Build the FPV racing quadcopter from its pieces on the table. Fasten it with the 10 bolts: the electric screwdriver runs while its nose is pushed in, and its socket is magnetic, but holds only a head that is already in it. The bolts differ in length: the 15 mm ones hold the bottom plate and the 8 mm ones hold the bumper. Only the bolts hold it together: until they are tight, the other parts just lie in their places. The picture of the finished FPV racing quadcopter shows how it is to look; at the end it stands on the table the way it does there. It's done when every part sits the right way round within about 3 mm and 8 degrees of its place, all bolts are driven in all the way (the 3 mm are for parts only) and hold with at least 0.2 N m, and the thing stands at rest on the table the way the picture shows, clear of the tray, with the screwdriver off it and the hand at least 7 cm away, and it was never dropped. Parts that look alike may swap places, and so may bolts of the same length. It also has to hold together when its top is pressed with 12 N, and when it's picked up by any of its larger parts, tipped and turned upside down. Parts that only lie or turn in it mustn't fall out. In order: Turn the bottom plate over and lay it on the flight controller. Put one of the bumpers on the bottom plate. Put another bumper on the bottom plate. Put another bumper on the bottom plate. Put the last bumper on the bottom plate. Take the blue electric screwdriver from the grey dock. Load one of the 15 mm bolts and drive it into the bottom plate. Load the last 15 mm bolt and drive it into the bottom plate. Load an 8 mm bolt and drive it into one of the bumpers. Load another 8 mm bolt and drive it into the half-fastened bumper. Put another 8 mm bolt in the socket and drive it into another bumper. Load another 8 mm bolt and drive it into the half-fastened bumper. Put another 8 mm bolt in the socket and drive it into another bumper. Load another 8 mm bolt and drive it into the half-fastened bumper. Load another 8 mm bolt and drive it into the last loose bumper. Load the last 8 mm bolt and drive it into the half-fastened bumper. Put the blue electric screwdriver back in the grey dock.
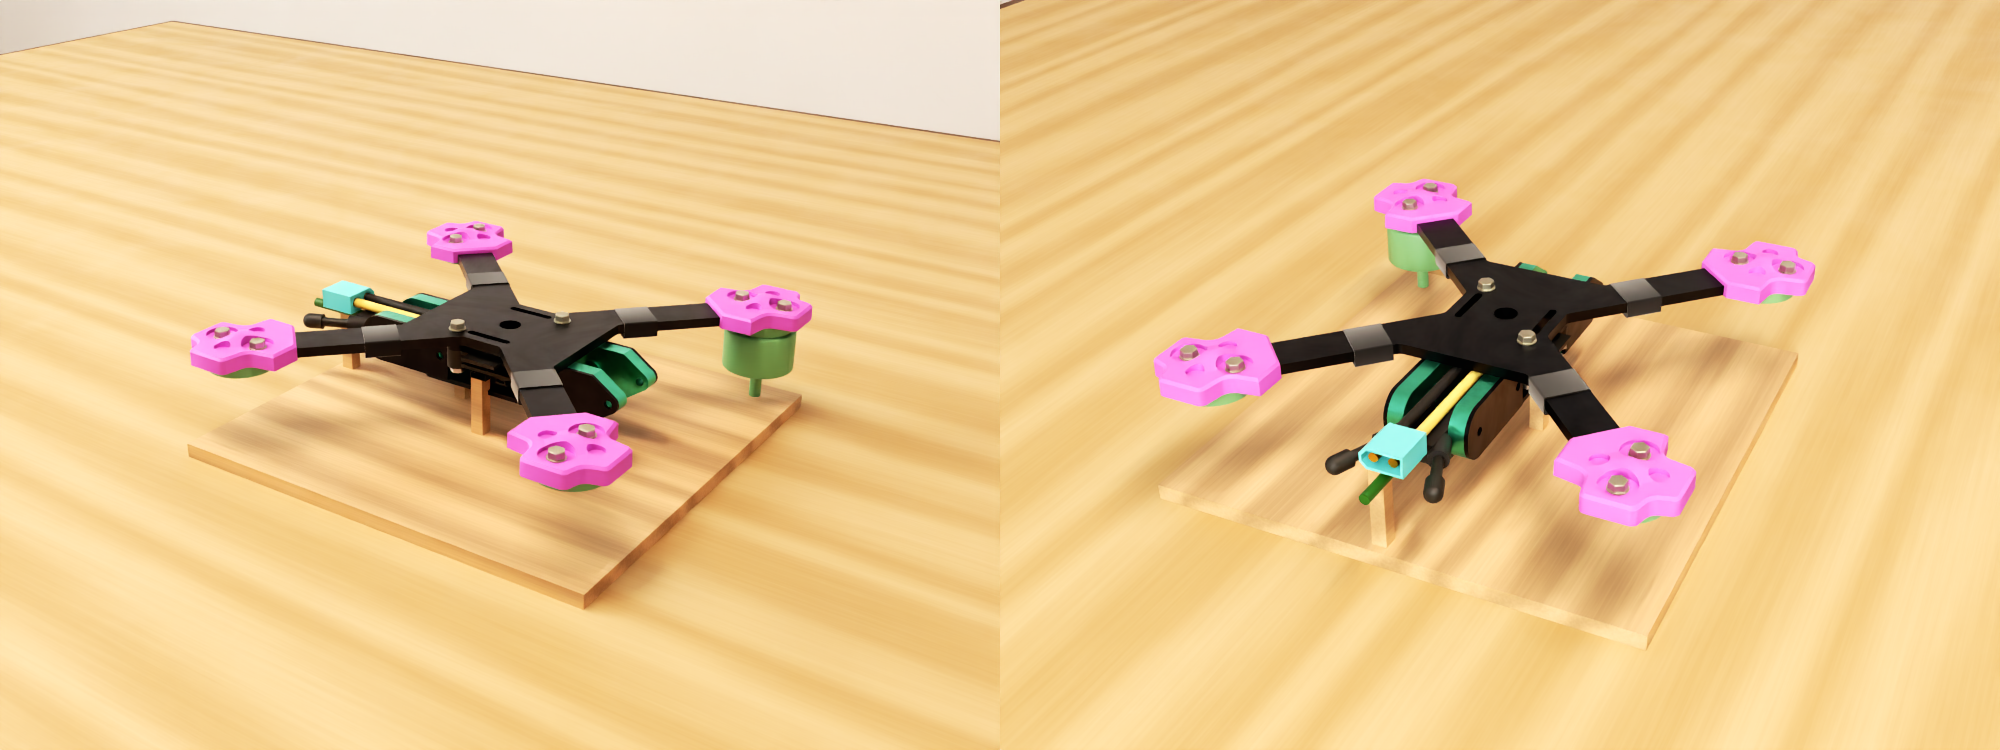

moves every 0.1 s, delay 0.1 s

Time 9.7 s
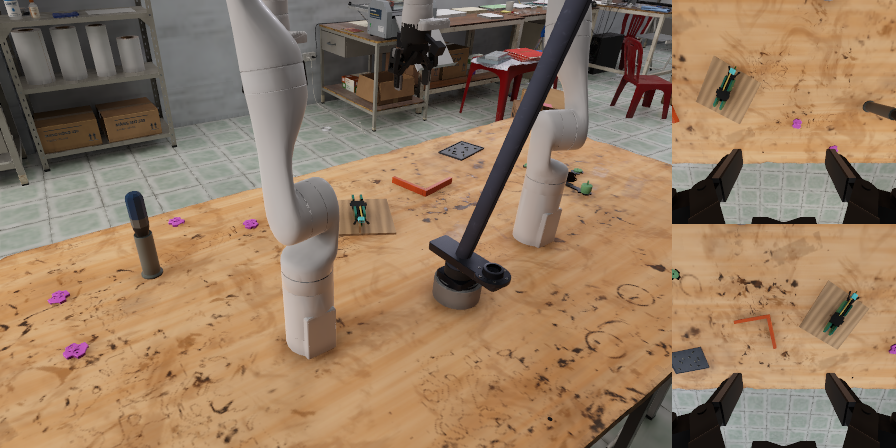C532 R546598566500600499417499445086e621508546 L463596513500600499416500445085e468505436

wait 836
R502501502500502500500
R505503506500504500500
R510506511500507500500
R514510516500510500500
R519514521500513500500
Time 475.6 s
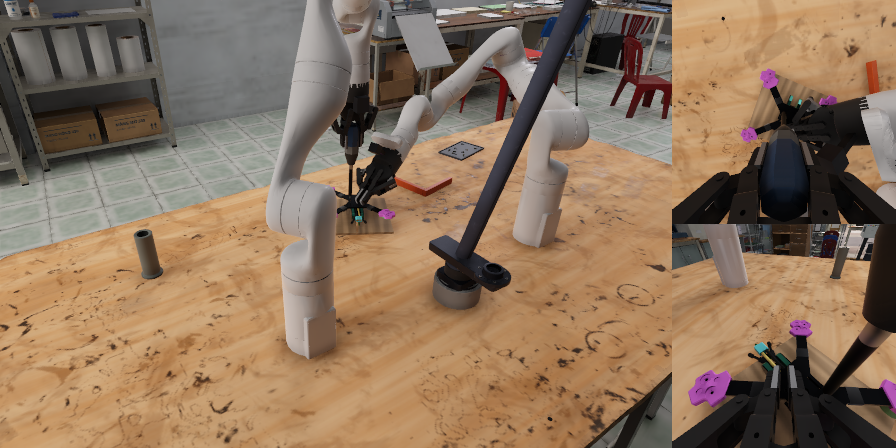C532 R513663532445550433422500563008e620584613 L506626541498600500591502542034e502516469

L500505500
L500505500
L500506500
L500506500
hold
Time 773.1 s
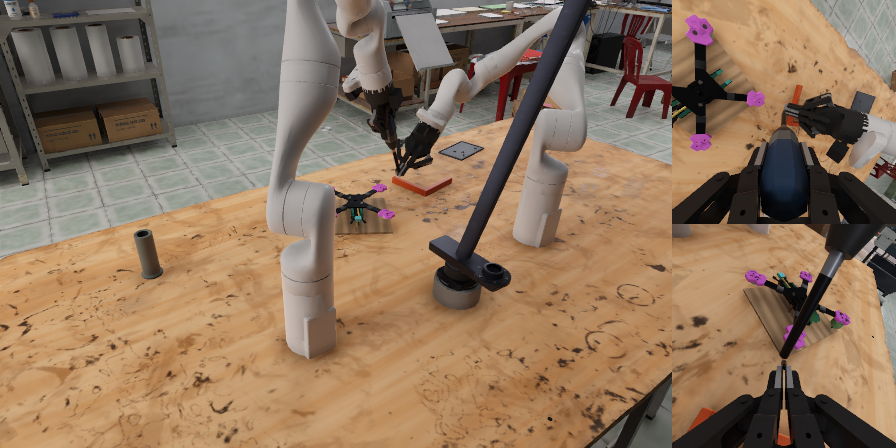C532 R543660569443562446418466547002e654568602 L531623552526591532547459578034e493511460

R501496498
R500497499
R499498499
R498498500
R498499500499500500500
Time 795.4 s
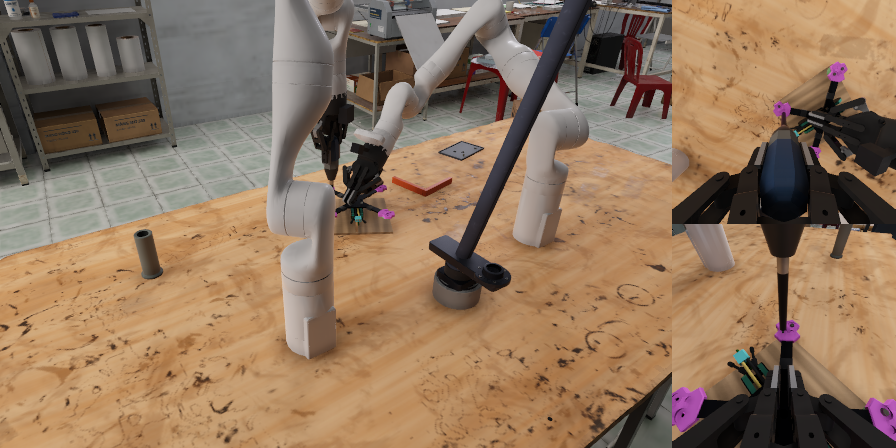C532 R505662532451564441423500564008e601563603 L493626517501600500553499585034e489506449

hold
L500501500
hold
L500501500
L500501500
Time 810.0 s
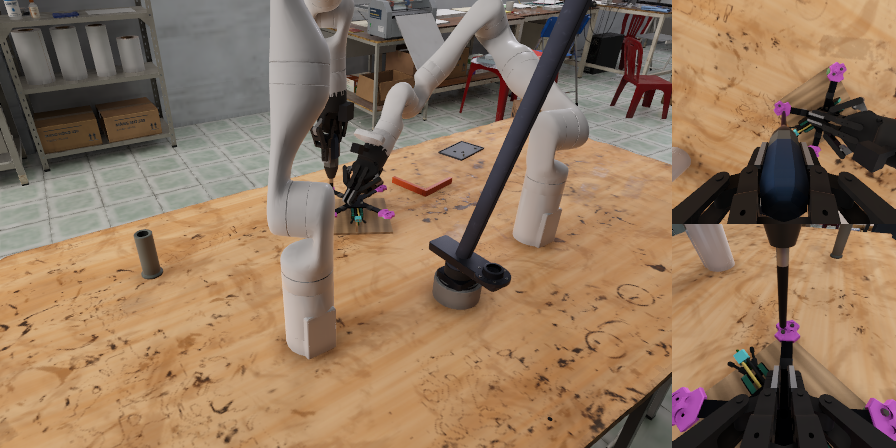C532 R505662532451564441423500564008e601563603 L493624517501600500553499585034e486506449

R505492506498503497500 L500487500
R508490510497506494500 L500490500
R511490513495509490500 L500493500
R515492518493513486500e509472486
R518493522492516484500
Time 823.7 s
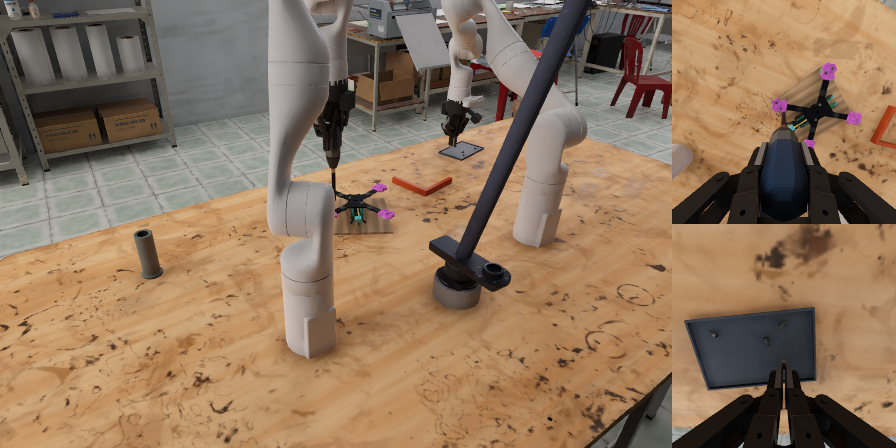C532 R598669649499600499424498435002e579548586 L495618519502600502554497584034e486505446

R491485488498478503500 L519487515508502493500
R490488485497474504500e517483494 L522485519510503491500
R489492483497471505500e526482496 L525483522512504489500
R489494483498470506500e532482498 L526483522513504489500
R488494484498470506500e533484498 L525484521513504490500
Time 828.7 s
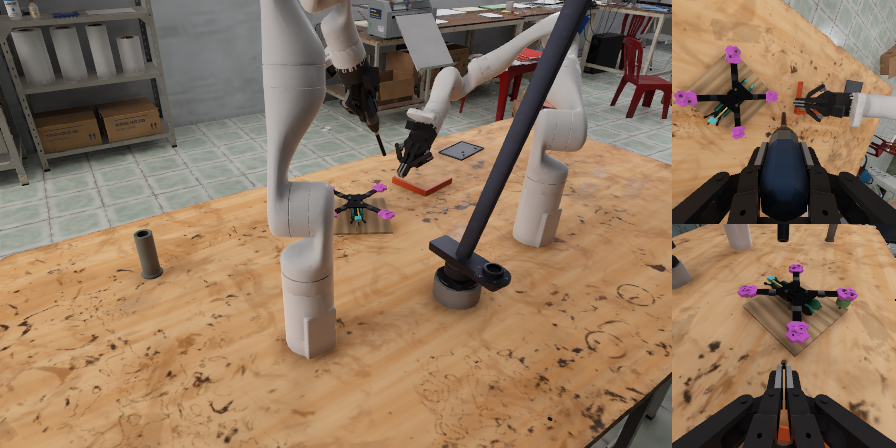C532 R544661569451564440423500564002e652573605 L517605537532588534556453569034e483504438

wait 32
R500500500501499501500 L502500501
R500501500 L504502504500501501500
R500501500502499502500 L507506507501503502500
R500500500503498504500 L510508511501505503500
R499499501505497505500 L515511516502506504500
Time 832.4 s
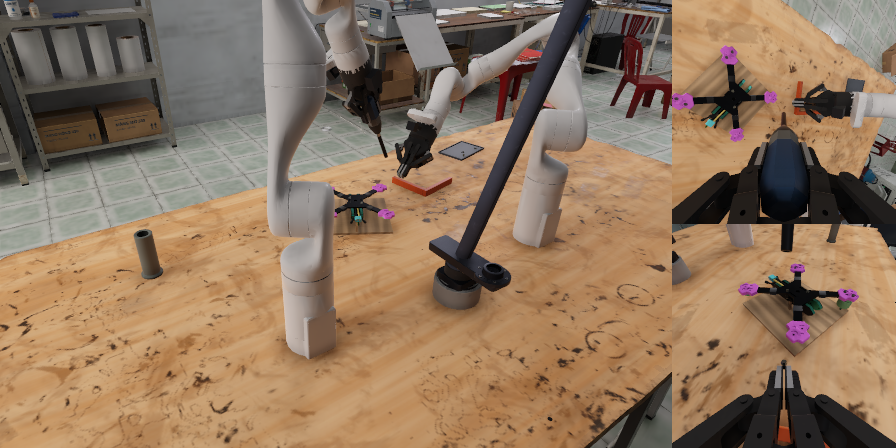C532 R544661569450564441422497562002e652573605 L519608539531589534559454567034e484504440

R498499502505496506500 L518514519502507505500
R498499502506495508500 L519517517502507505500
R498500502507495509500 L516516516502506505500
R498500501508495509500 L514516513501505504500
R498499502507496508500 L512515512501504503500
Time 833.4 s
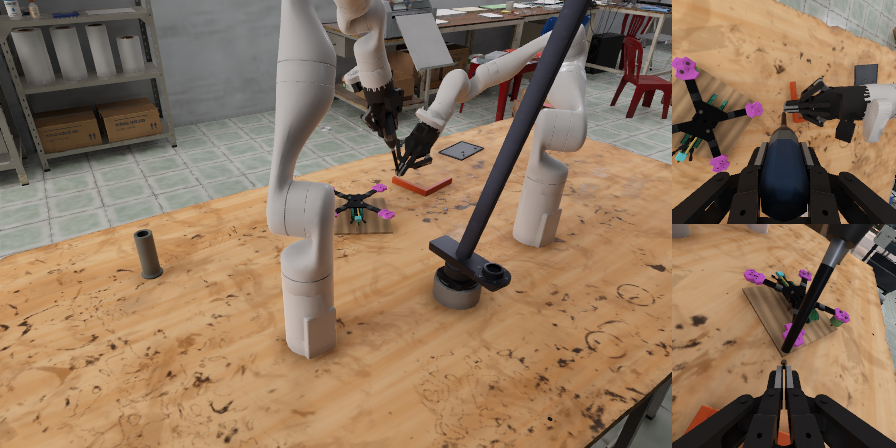C532 R543661570443562446419467548002e660580604 L531622552526591532573460555034e490511461

hold
hold
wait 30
R500500499
R500499498
R500498496
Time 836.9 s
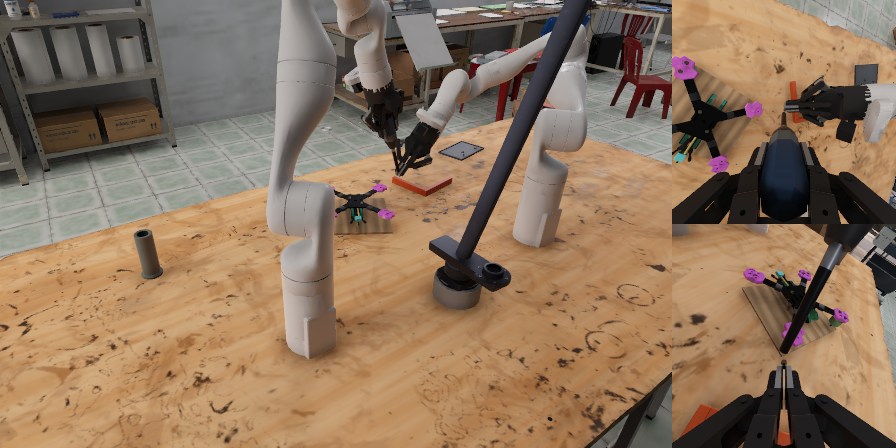C532 R543661570443562446419466547002e660580604 L531622552526591532573460555034e490511461

R500496496
R500495496
R500496497
R499497498500499500500
R499498499
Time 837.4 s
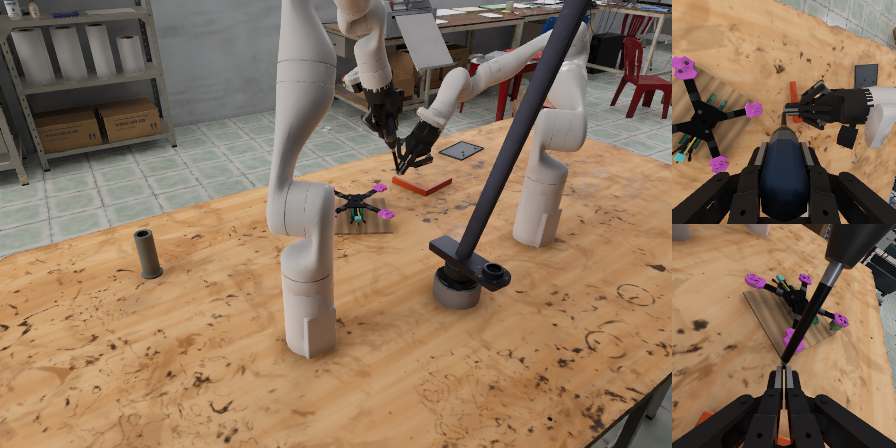C532 R543659568443562446419466547002e661579604 L531622552526591532573460555034e490511461

R499498500
R499499500
R499499501498501499500
R499500501497503496500
R500500500495504494500
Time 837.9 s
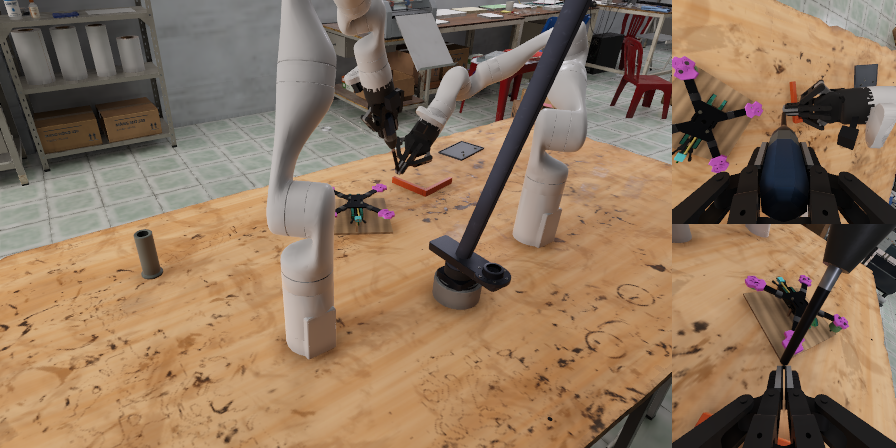C532 R542658568443562446418467547002e660578604 L531622552526591532573460555034e490511461

R500499499493505492500
R501499499492506491500
R501499498493505491500
R501500498493505491500
R501500499493505492500
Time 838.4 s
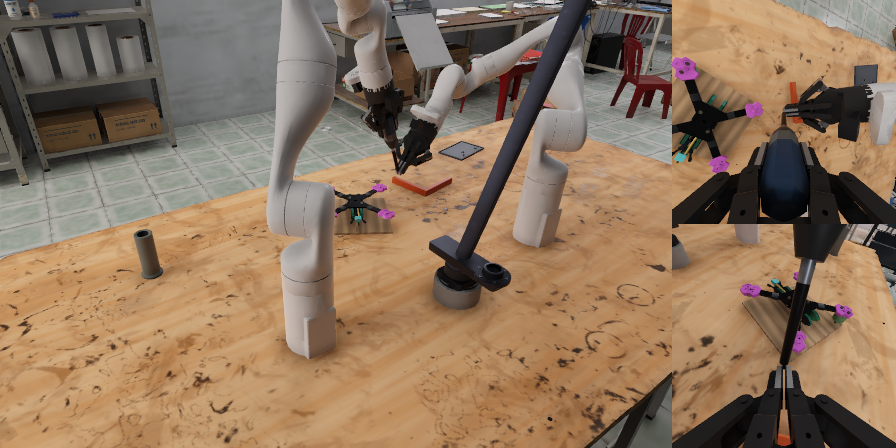C532 R543658568448564443419485557002e655573604 L531622552525591532573460555034e491511461

R500499499494504493500
R500499499496503495500
R500499499498502497500
hold
hold
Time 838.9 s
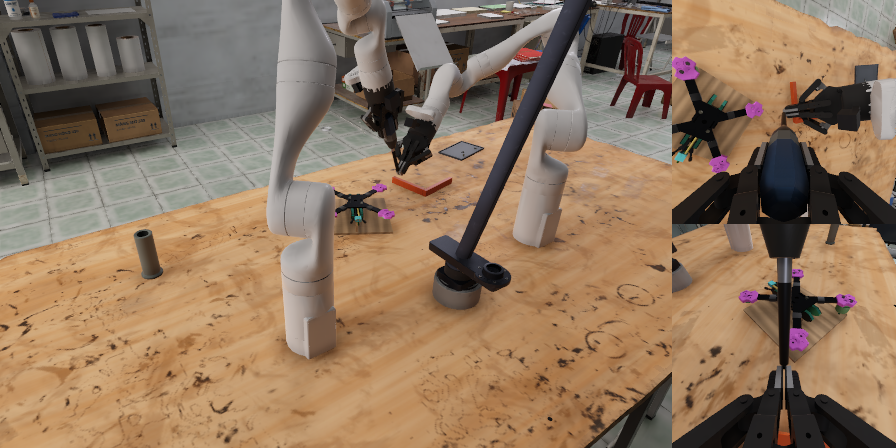C532 R543658567451564441423500563002e651570604 L531622552526591532573460555034e491511461

hold
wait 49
R500500500499500500514
R500500500499500500503
hold
R501500500
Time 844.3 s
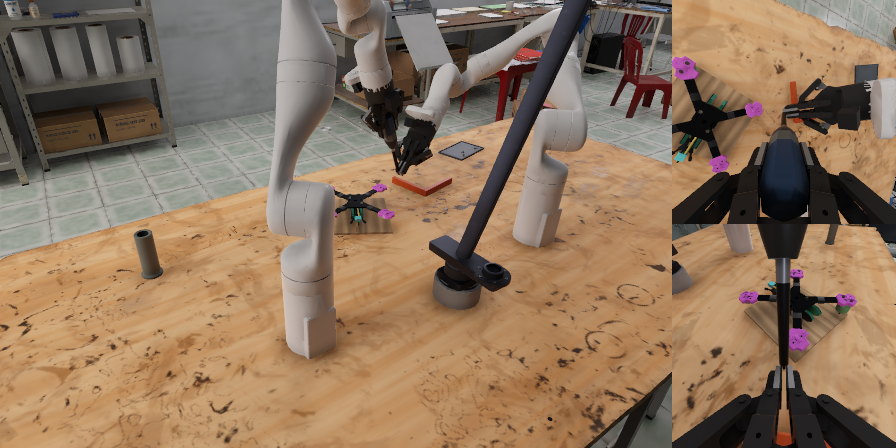C532 R543658567451564440423500564016e651571605 L531622552526591532573460555034e491511461

R502499501
R502497503501499500500 L500497501499500501500
R500496504 L499496501498500502500
R497496503501497500500 L500496503495500504500
R492497502501495500500 L499497504492500507500
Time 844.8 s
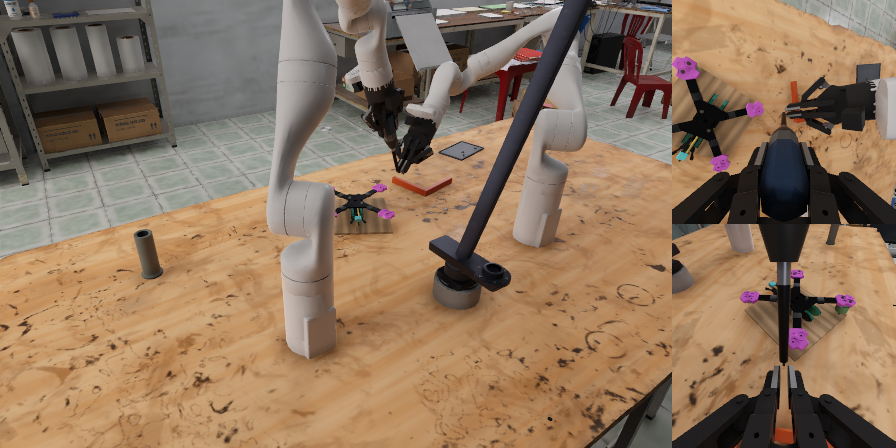C532 R543657568452564440422500563008e651570604 L531622552525592530574462556034e491511461

R485498501501492499500 L499498506490500508500
R480499499501489499500 L499499507489500509500
R474501497502486499500 L499500508489500510500
R467503496502484499500 L499502507489500510500
R463504493501483499500 L500504507491500508500
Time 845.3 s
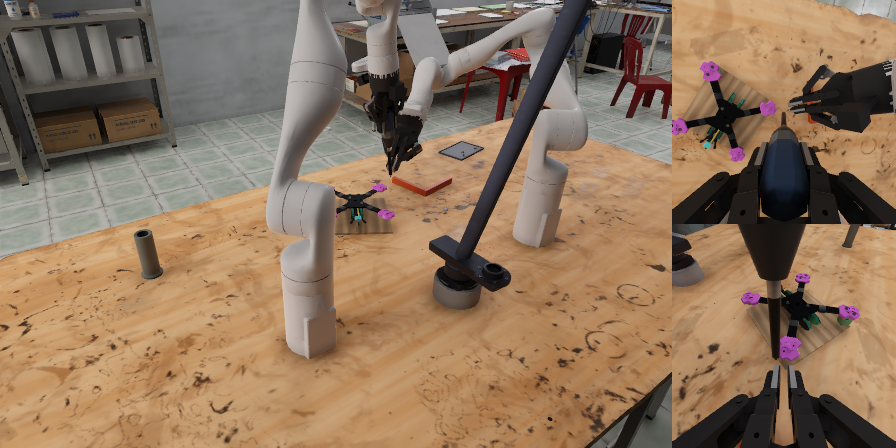C532 R535656568462566435413499549008e636571608 L530621555511599513578484561034e499518473

R463505493500483499500 L500505506493500506500
R464505493500483499500 L500505504495500505500
R463504493499482499500 L499505502497500503500
R464506493499483500500 L500505500
R468510493498485500500 L500503500
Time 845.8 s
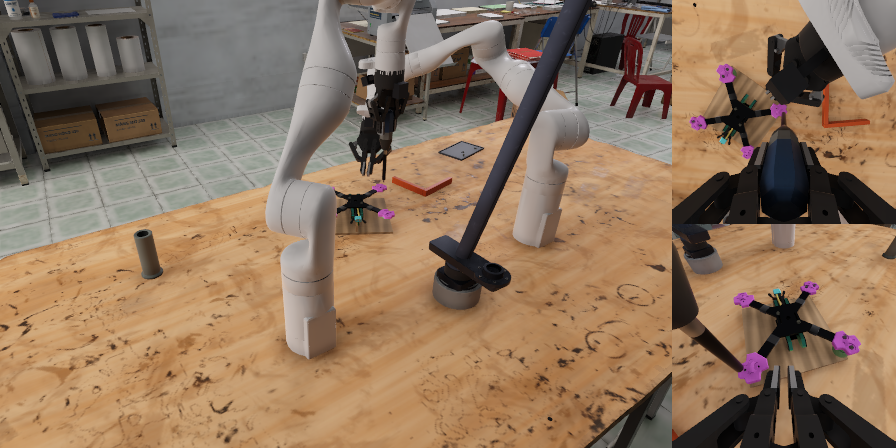C532 R516658565485566427402500520008e601581610 L530623558500600500579500562034e506527484

R474515492498488500500 L500501500
R480517491498491500500
R487518491499494500500 L500500499
R494519492
R498516493
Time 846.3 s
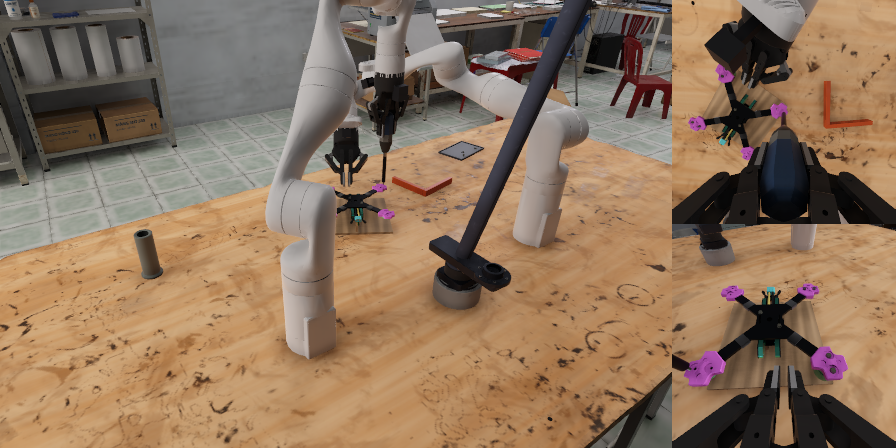C532 R503665560501564423400500499008e576593604 L530625558500600500579500562034e506527484

R499511495500500501500
R499506496
R500503498
R500502499
hold
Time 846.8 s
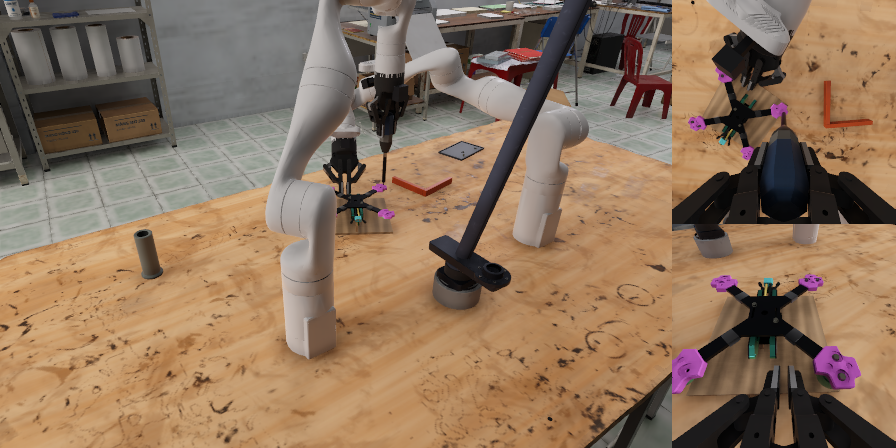C532 R503670557501564423400499498008e575596604 L530625558500600501579500562034e506527484

hold
R500500499
hold
hold
hold
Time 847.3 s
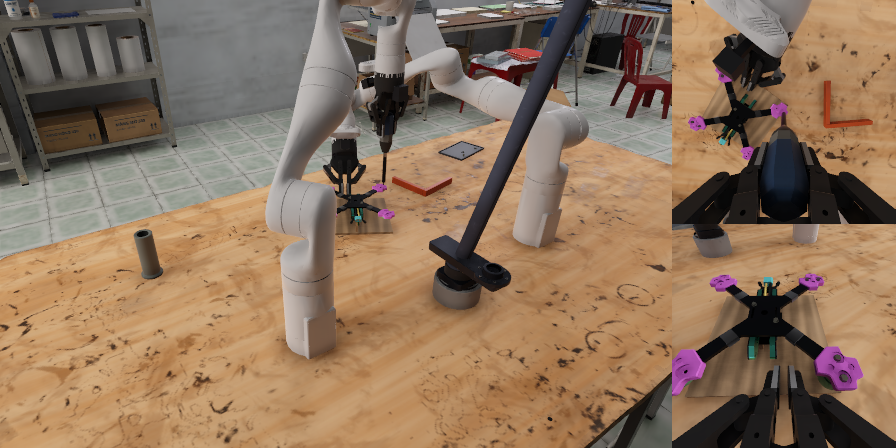C532 R503671557501564423400499498008e575596604 L530625558500600501579500562034e506527484

hold
hold
hold
hold
hold
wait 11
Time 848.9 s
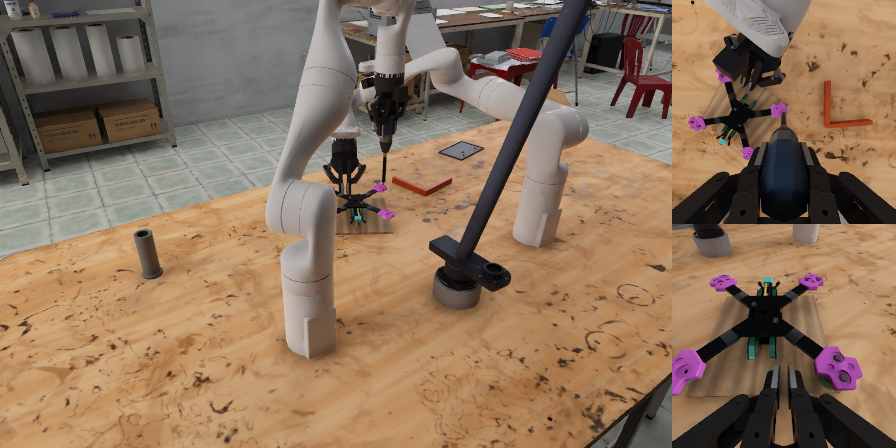C532 R503671557501564423400499498008e575596604 L530625558500600501579500562034e506527484

hold
hold
hold
hold
hold
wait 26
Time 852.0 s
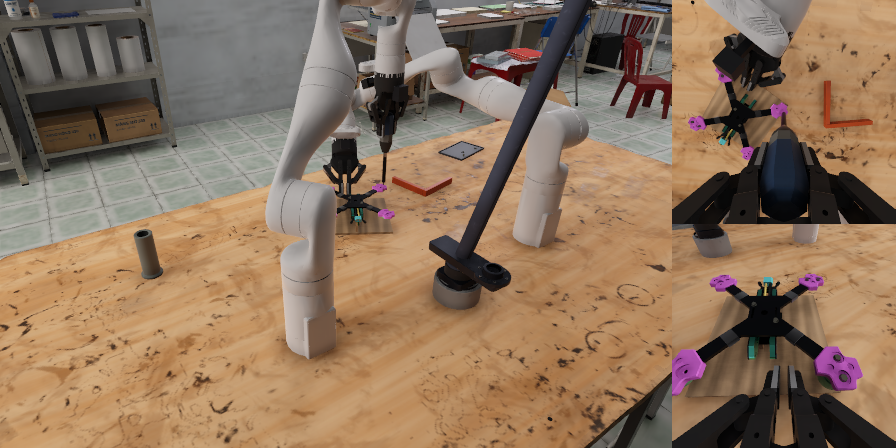C532 R503671557501564423400499498008e575596604 L530625558500600501579500562034e506527484

hold
hold
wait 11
R500501500
R500502500 L500500500
R500504500 L500501500
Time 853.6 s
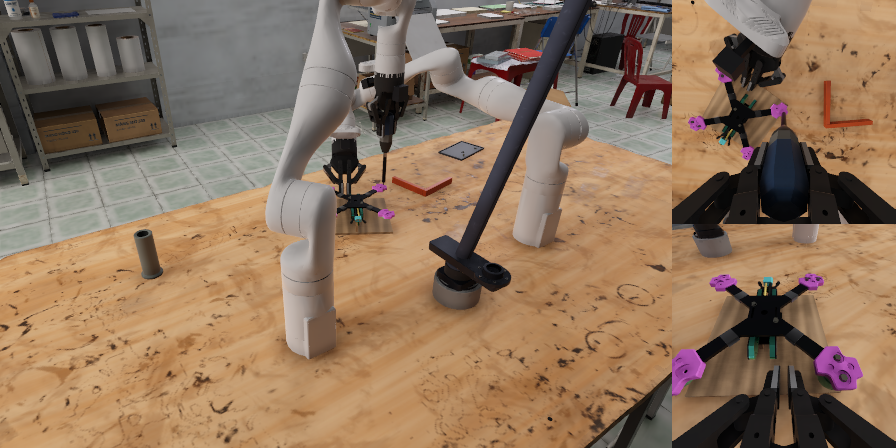C532 R503671557501564423400499498008e575596604 L530625558500600501579500562034e506527484

R500505500 L499502499
R500505500 L500502499
R500505500 L500501500
R500504500
R500503500
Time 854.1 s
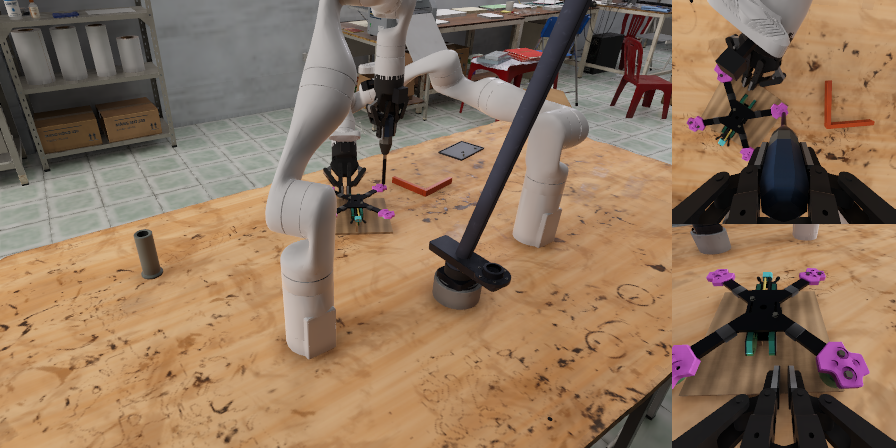C532 R503673557501564423400499498008e575598604 L530626557500600501579500562034e506527484

hold
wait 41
L499499500499500499500
hold
hold
hold
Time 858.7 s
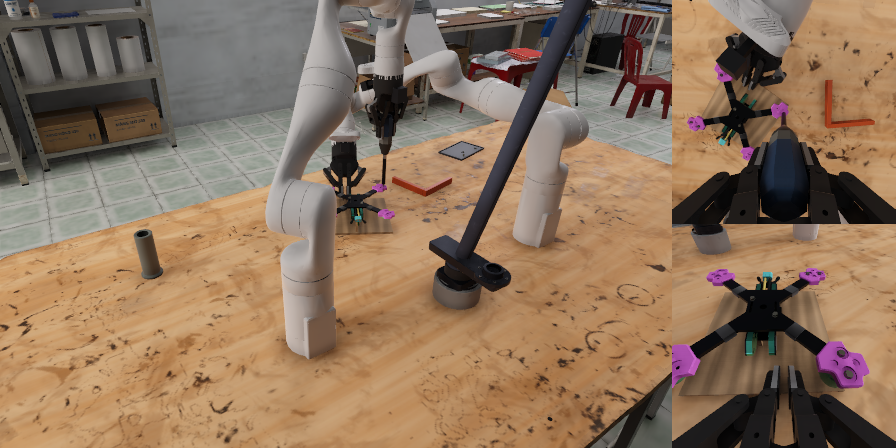C532 R503673557501564423400499498009e575598604 L529626557501600500579500562034e505528485

hold
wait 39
L500500500
L500501500
hold
L500501500
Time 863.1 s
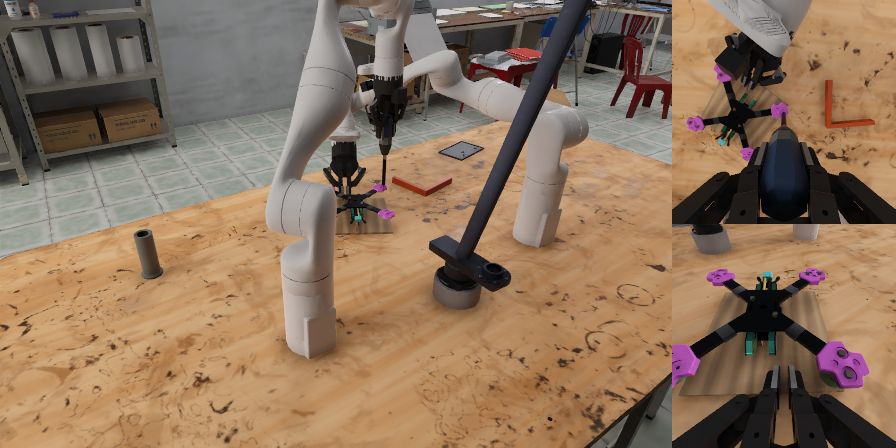C532 R503673557501564423400499498009e575598604 L530627557501600500579500562034e505528485

hold
L500501499
hold
hold
L501499500
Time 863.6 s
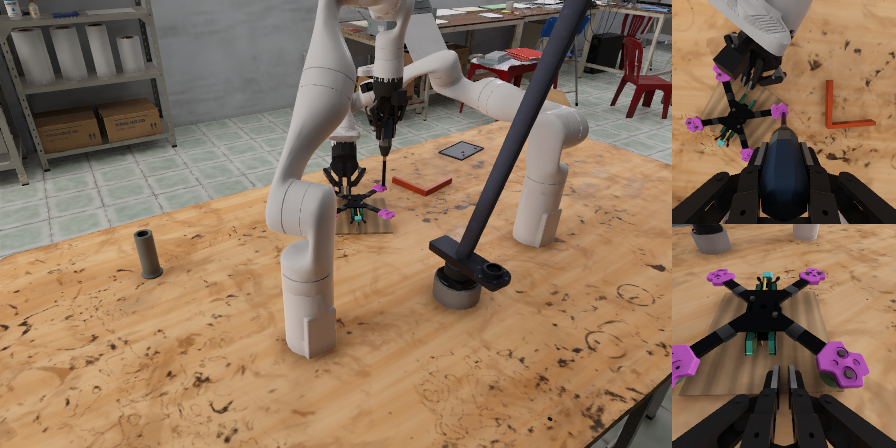C532 R503673557501564423400499498009e575598604 L530627557501600500579499562034e505528485

hold
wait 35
L500501500
L500503500
L500504500
L500505500
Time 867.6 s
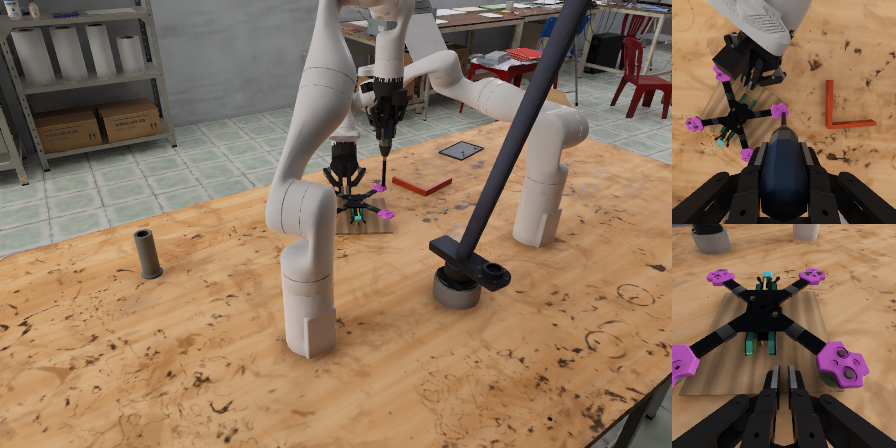C532 R503673557501564423400499498009e575598604 L530628557500600500579500562034e506528485

L500506499
hold
hold
L500505500
L500506500
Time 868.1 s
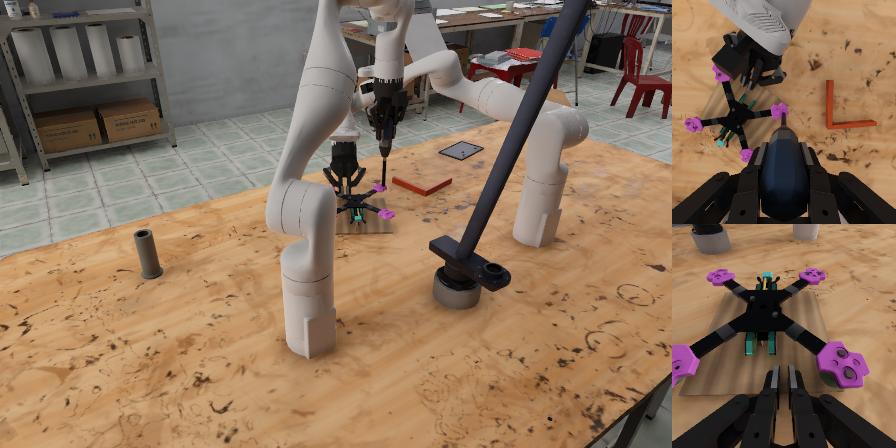C532 R503673557501564423400499498009e575598604 L530628557500600500579500562034e506528485

hold
hold
L500506499
hold
hold
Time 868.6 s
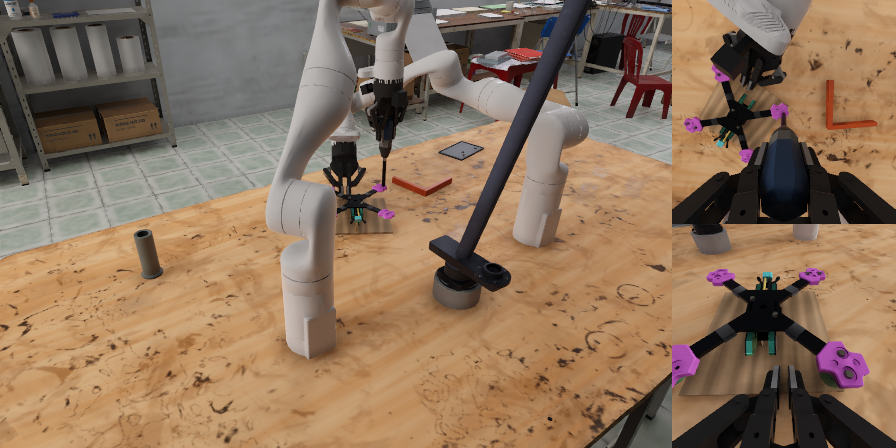C532 R503673557501564423400499498009e575598604 L530628557500600500579500562034e506528485

L500505500
hold
hold
hold
hold
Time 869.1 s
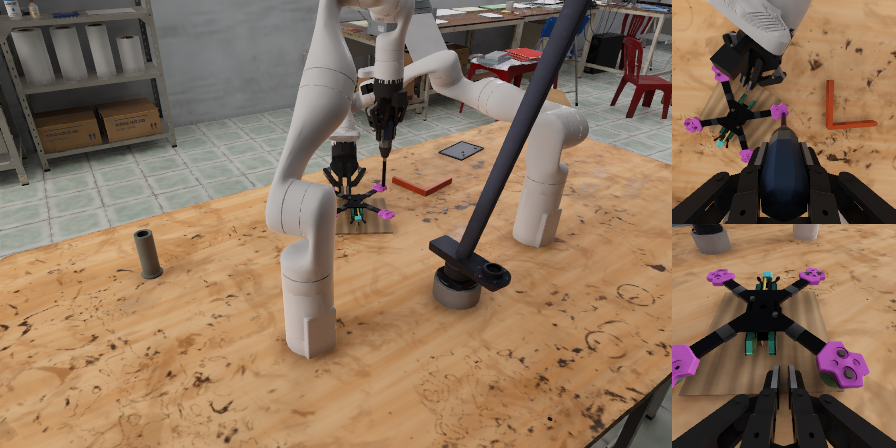C532 R503673557501564423400499498009e575598604 L530629557500600500579500562034e506528485

hold
L500506499
hold
L500505500
hold
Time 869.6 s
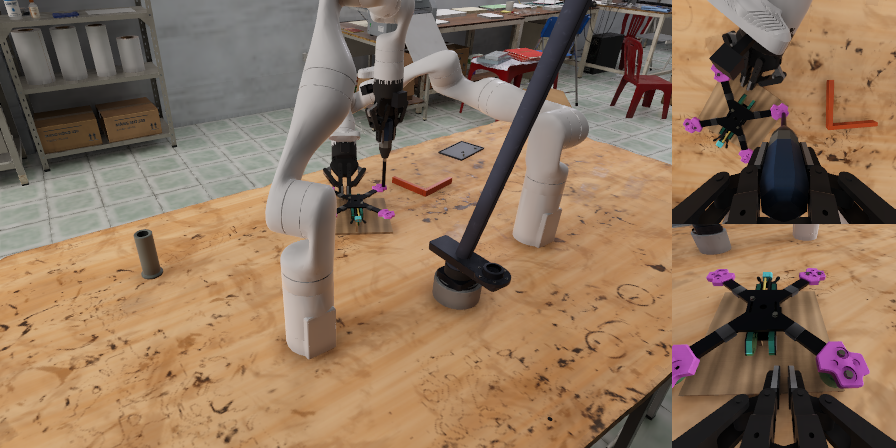C532 R503673557501564423400499498009e575598604 L530629557500600500579500562034e506528485

hold
L500506499
hold
hold
hold
